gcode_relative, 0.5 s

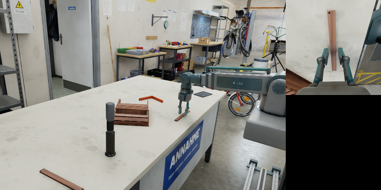R 537 -41 26, 0 0 -100, -100 0 0, 29. Base. Camera 78 1148 540, 52 -80 -31, -83 -56 4

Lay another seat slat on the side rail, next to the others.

G91 G1 X-0.1 Y0.0 Z-6.0
